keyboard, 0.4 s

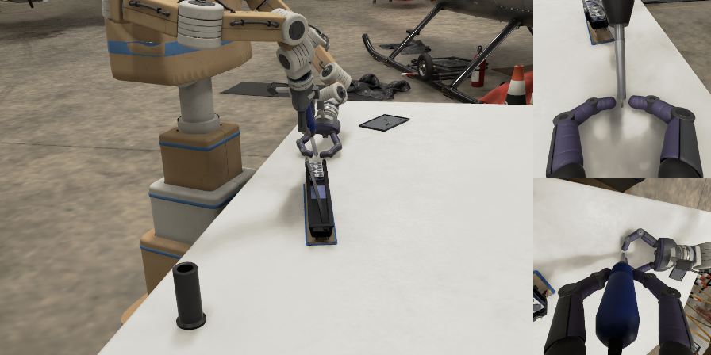R 84 444 1469, 14 87 48, 29 -50 82, 26, tips 0 -22 146, 0 20 146. L 103 552 1524, -28 50 -82, -95 0 33, 16, tips 0 17 130, 0 -16 130. Base. Camera 558, -2 37 93, 100 6 0

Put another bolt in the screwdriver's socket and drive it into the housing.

R> a1 r7 s3 x15 L> x2 thumb 0 -1 0 index 0 1 1
